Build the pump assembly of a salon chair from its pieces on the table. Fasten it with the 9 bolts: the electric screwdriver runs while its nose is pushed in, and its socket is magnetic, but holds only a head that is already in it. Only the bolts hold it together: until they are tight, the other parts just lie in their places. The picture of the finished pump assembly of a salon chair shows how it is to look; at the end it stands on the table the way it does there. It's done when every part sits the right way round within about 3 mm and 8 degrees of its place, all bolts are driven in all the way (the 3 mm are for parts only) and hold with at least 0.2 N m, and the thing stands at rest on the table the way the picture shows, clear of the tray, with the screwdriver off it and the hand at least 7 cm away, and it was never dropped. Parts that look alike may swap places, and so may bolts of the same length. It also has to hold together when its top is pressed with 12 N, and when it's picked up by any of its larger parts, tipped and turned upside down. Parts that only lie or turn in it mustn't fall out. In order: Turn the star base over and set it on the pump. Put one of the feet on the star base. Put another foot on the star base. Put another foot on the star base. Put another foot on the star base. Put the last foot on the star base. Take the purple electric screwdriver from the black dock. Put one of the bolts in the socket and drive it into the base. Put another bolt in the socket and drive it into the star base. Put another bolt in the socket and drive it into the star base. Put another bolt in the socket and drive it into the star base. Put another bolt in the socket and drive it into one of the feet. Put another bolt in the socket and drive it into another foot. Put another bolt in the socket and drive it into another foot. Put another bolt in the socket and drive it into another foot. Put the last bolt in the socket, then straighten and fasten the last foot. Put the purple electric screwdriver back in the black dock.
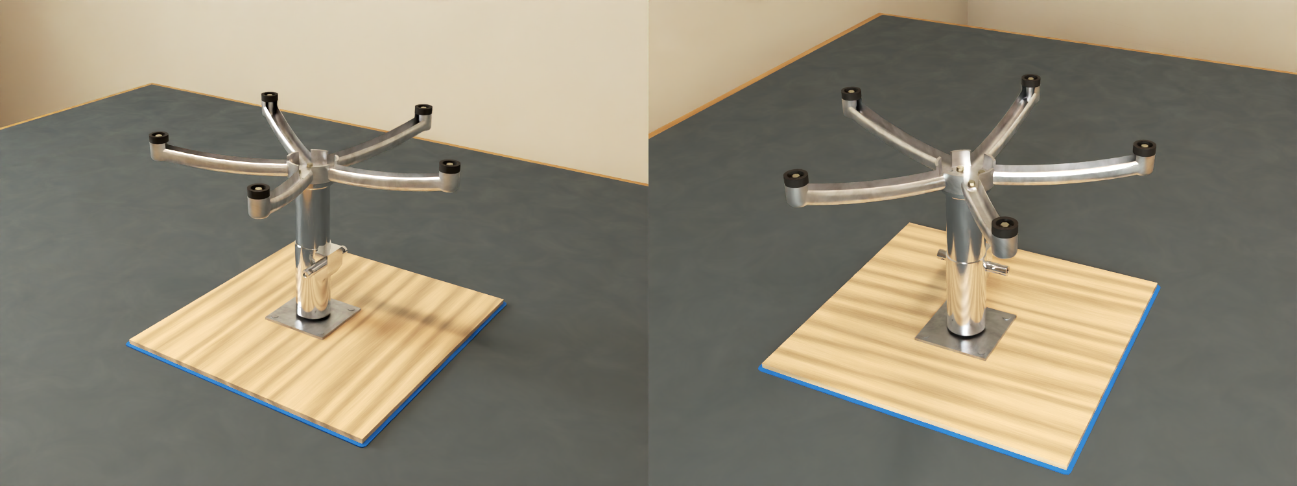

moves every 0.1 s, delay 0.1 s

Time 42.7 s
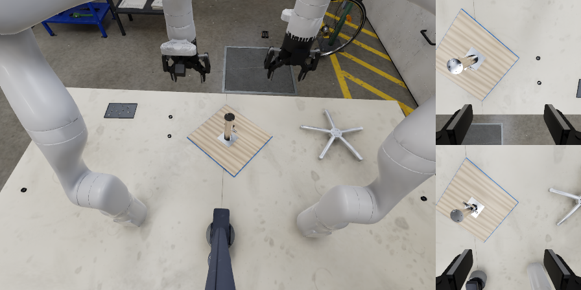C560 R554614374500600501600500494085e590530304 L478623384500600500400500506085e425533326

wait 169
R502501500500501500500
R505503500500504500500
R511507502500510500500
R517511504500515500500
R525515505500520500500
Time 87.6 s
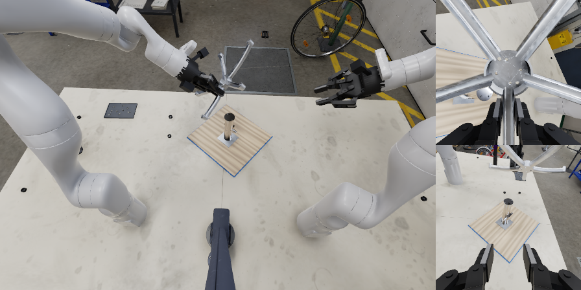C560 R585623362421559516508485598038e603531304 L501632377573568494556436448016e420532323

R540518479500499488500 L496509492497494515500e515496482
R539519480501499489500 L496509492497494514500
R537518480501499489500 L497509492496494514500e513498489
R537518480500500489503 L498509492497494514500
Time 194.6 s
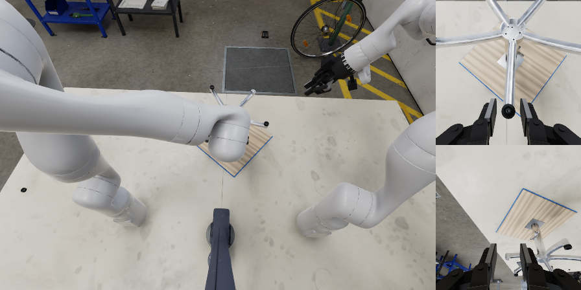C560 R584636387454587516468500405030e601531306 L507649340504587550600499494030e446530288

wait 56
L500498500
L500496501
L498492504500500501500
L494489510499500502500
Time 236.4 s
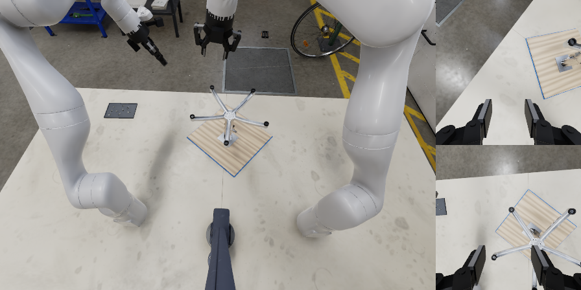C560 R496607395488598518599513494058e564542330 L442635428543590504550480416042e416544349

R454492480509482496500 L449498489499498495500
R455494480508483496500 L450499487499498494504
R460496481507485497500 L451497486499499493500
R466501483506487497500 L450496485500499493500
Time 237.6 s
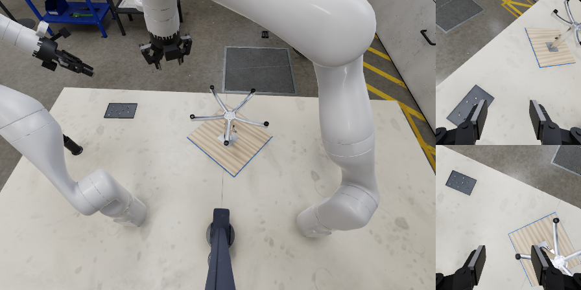C560 R464604382487594532593500537058e545546325 L379632407566574513550469419054e377549340

L460500468507496493500
L462501467508496493504e473508480
L463503465509496494500
L464504463510495494500
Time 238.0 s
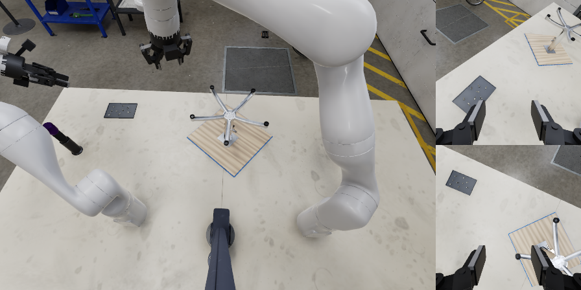C560 R464604382487594532593500537058e545546325 L361632393572565524552473419058e365552332

L465508462511495495500
L468511462511495495500
L471515463511495496500
L472520461511494497500
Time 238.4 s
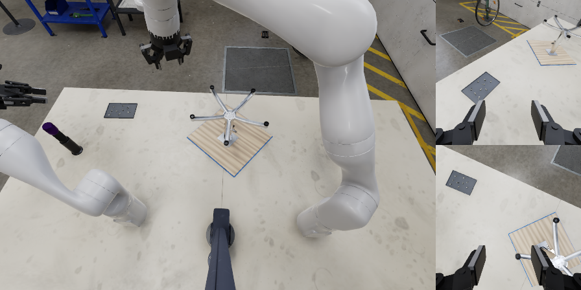C560 R464604382487594532593500537058e545546325 L346635378575554539556482419058e353557320

L477526464511494498500
L481532467511494498500
L486538473509496499500e475526480
L490543479507497499500
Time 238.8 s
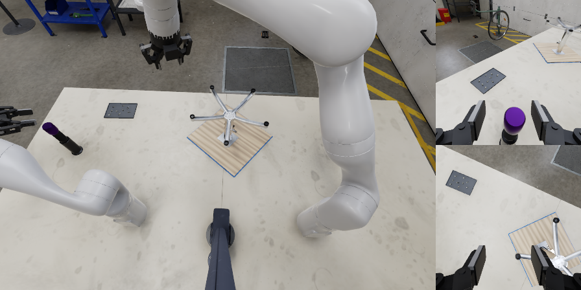C560 R464604382487594532593500537058e545546325 L335645362572543554562493422058e341565307

L496541487505498499500
L498538491503498500500
L499527497
L500519498500499500500
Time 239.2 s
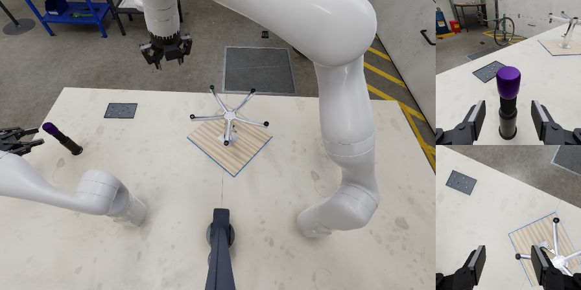C560 R464604382487594532593500537058e545546325 L332663355571537560565499424058e332577302

L500509500
hold
hold
L500500500
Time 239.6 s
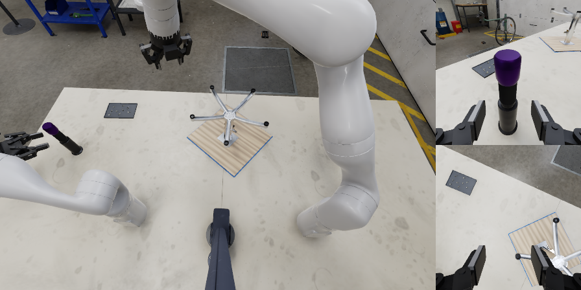C560 R464604382487594532593500537058e545546325 L332668355570537561566499425058e330580301

hold
hold
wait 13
L502501502
L505503504
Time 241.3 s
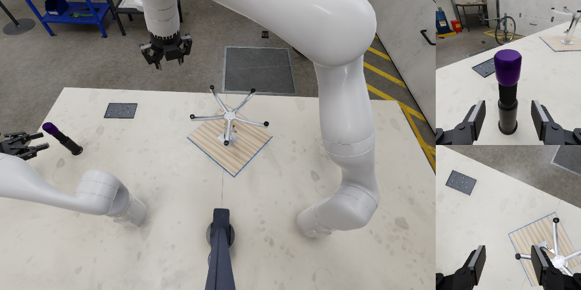C560 R464604382487594532593500537058e545546325 L332668355570537561566499425058e330580301

L509505508
L512507511
L515508514
L516509515e503498513
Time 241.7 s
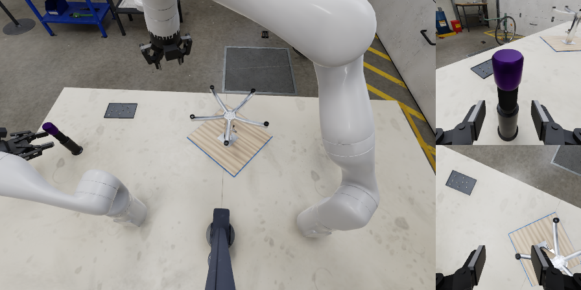C560 R464604382487594532593500537058e545546325 L336670358570537561566499425058e331579303

L514508513
L511506510
L508504507
L506503505
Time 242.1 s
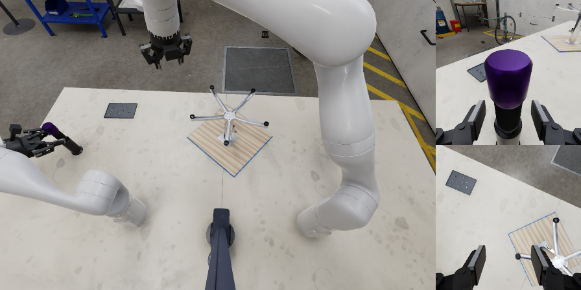C560 R464604382487594532593500537058e545546325 L342674364570537561566499425058e331579307

L502502503
hold
hold
L500500500500500500460
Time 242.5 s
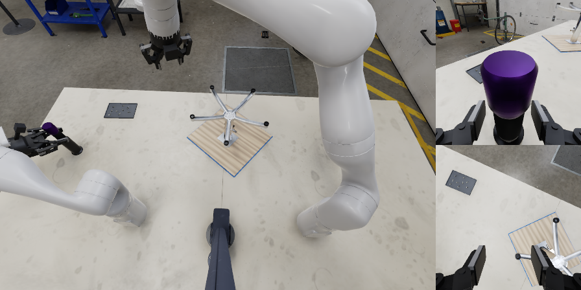C560 R464604382487594532593500537058e545546325 L343674365570537561566499425058e332579308

L500500499500500500460
L500500499500500500460
L500500500
L500500500500500500462
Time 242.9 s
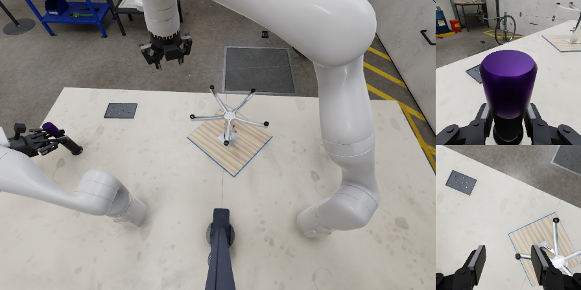C560 R464604382487594532593500537058e545546325 L343674365570537561566499425030e332579308

hold
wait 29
L500497500
L501493500
L501486500
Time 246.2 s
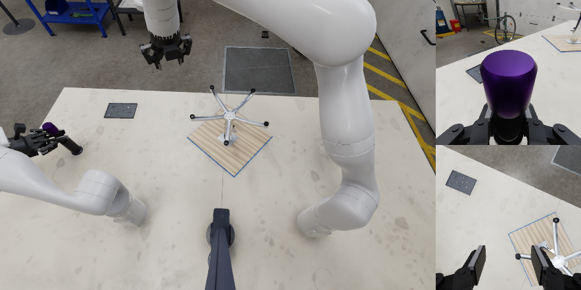C560 R464604382487594532593500537058e545546325 L343674365570537561566499425030e332579308

L500479500
L499471500
L500464500500501500500
L503461501500502501500
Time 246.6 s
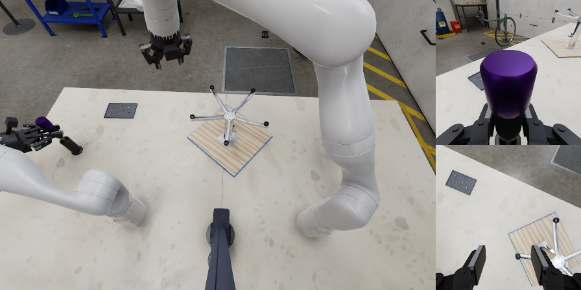C560 R464604382487594532593500537058e545546325 L343664365570537561566499425030e335573307

L509462502500503501500
L520466504500506501500
L530472506499510502500
L540479508499513502500
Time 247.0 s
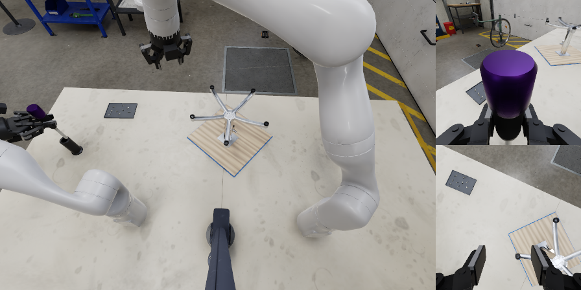C560 R464604382487594532593500537058e545546325 L349649366573539556561500421030e344562307

L547484508498516503500e525481520
L550488509498517503500
L552488510499517503500
L552490509499517502500
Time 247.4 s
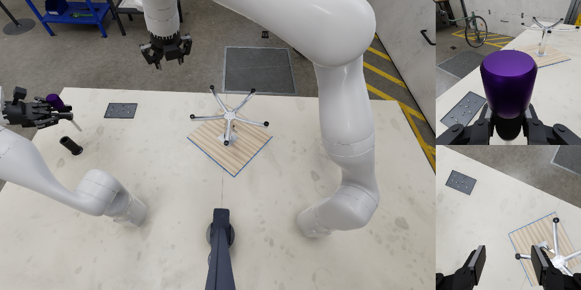C560 R464604382487594532593500537058e545546325 L370642370582544537541500409030e355553314

L552490509499518502500
L552492509499518501500
L552493509499517501500
L551494509499517500500
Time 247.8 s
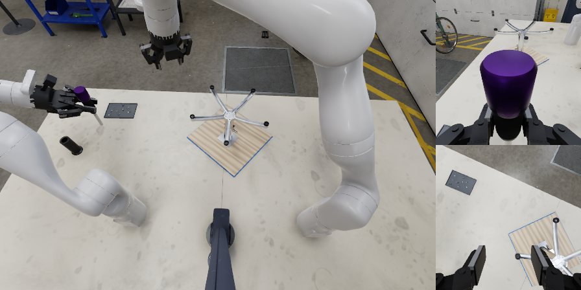C560 R464604382487594532593500537058e545546325 L393639373588546514516499401030e365548322

L551494509500518500500e520497525
L551495509500518500500
L551494509499517499500
L551494510499517499500
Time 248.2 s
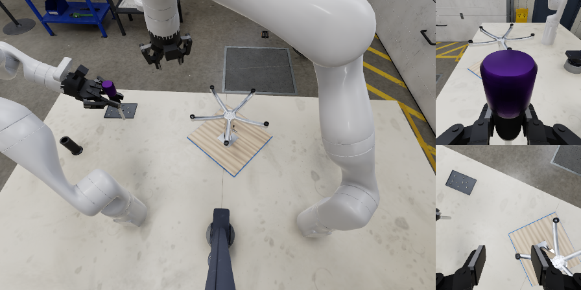C560 R464604382487594532593500537058e545546325 L415637377588546490489499401030e373547332

L552495509499517498500
L552495509499517498500
L551495509499517497500
L551494510500517497500
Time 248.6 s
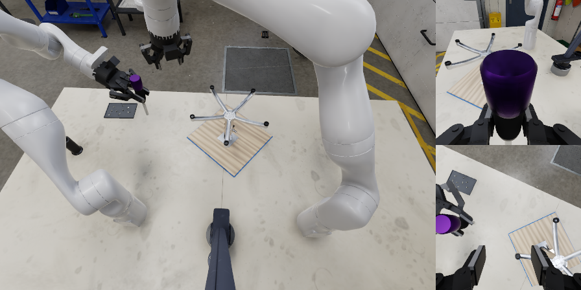C560 R464604382487594532593500537058e545546325 L438635381583544466464497407030e381550344

L550495509499516496500
L545495508499514496500
L537496507499512497500
L526496505500508498500e518511519
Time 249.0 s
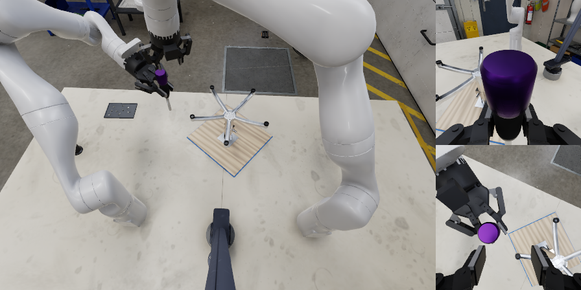C560 R464604382487594532593500537058e545546325 L459633384575539447443498418030e390557359

L517497503500505498500
L507499502
hold
hold
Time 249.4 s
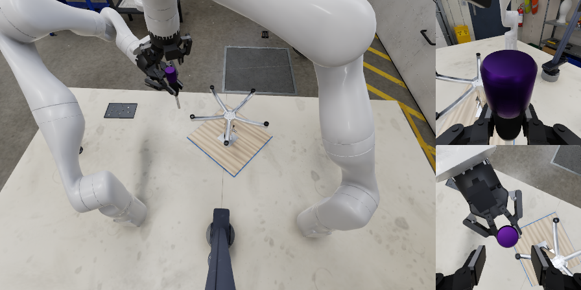C560 R464604382487594532593500537058e545546325 L465632385572537442437499422030e395561365

hold
L500499500
hold
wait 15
R499503501
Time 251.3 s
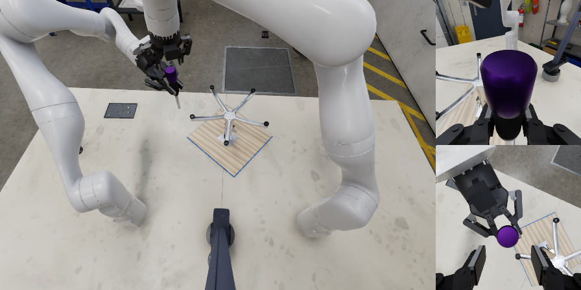C560 R464604382487594532593500537058e545546325 L465632385572537442438499422030e395561365

R499507503
R499514505
R498518507
R498521507
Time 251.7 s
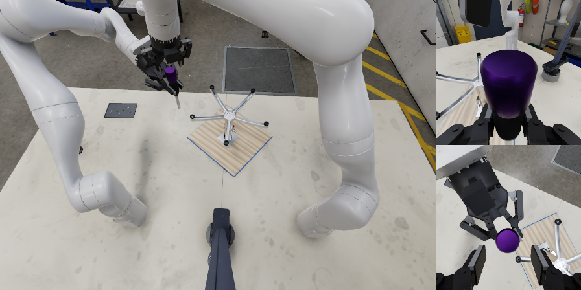C560 R464608383487594532593500537058e545546326 L465632385572537442438499422030e395561365

R498522508
R497519507500500500500
R497515505
R498510503
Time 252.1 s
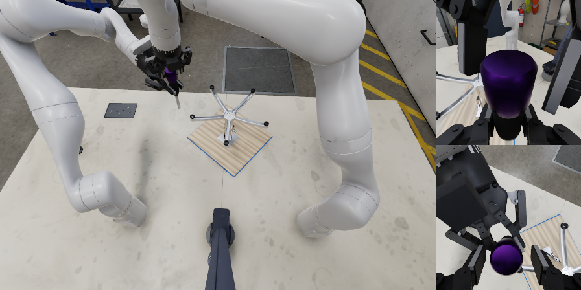C560 R463617386487594532593500537058e545548328 L465632385572537442438499422030e395561365

R499506502
hold
hold
hold
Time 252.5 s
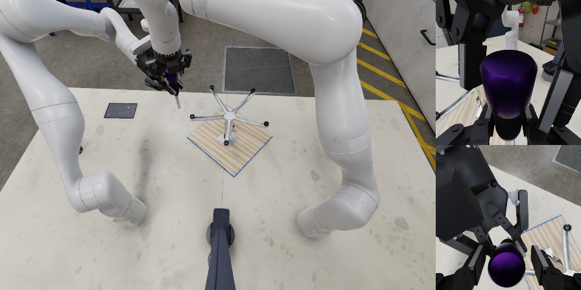C560 R462619387487594532593500537058e544549329 L465632385572537442438499422030e395561365

R500500500500500500460
R500500500500500500460
R500500500500500500460
R500500500500500500460
R501500500500500500490
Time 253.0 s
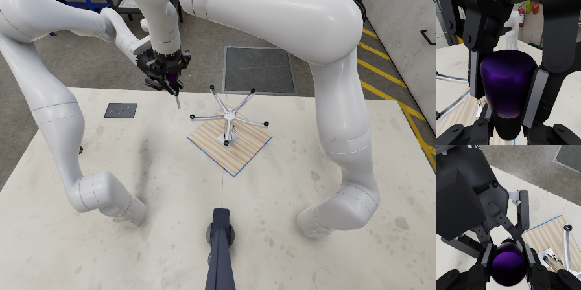C560 R462619387487594532593500537037e544549329 L465632385572537442438499422030e395561365

R501500500500500500490
R500500500500500499490
hold
hold
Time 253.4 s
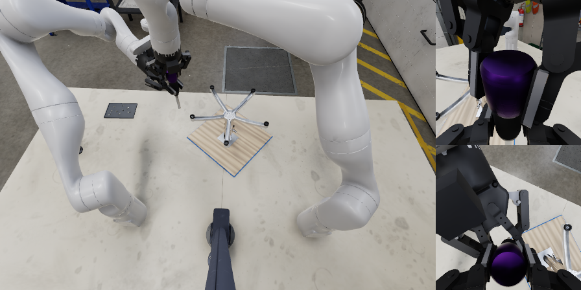C560 R462619387487594532593500537037e544549329 L465632385572537442438499422030e395560365

R501500500500500500500
hold
hold
hold
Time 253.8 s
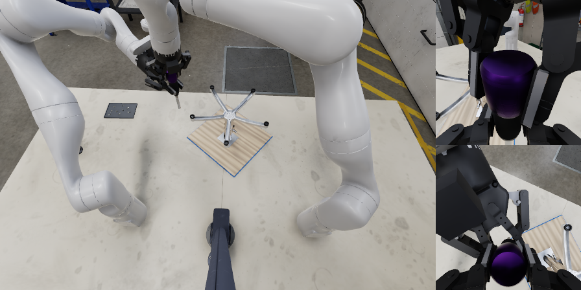C560 R462619387487594532593500537037e544549329 L465632385572537442438499422030e395561365

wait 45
L499500500500500500528
hold
hold
R499499500
hold
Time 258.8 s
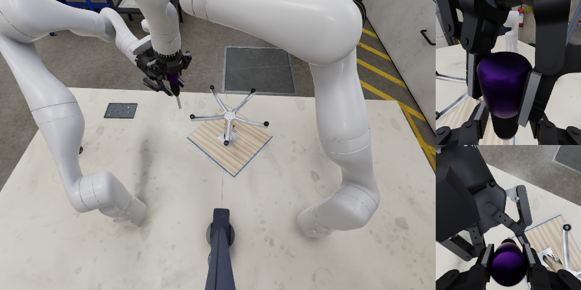C560 R463620387488594532593500537037e544549329 L465632385572537442438499422059e395561365

hold
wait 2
L499499501
L497498503
R500499500 L492496506
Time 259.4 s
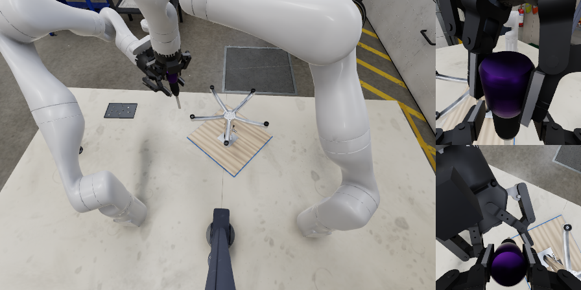C560 R462620387487594532593500537037e544549329 L465632385572537442438499422058e395561365

L486494510
L481492514499500501500
L480495517498498503500
R500498500 L480500517497496507500
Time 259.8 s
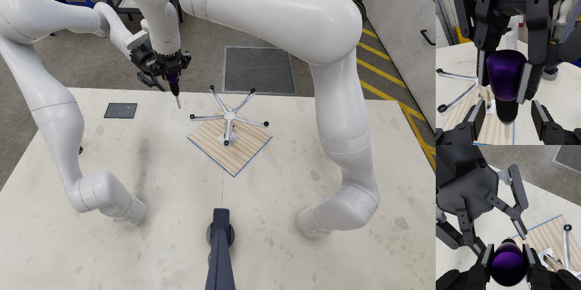C560 R462620387487594532593500537037e544549329 L459629390572538442438498422058e393562366

R500495500 L483509516495492512500
R500490500 L486517514494489516496
R500483499 L486524512493486520500
R499477499 L484528511492484522489
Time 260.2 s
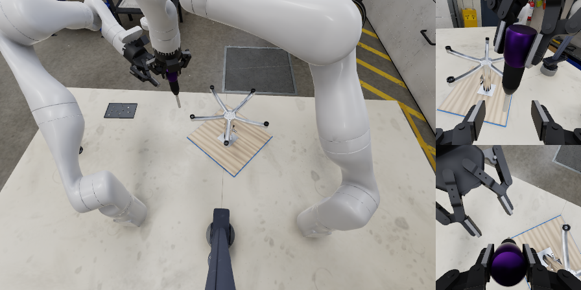C560 R463618387488594532593500537037e544549329 L452633397572546447448484416058e393563366

R499475499 L481529511492483523500
R500478499 L476529510493482523491
R500484500 L472528510494481523500
R500490501 L469528510494480523491
